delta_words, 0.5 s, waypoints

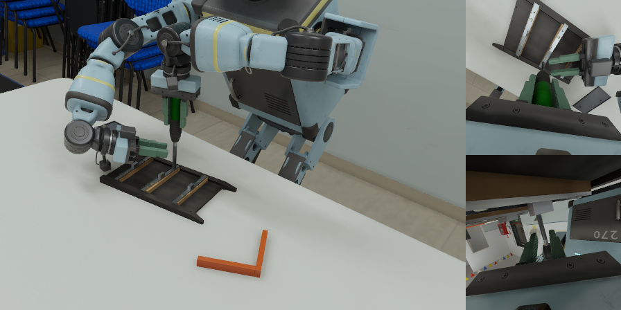R -132 626 1085, 96 21 19, -20 0 98, 24. L -102 542 1088, 0 100 0, -97 0 23, 30. Base. Camera 1461, 4 50 87, 100 -8 0

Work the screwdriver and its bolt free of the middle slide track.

R right 0 L right 0 tipaway 0 close 30 B500500500
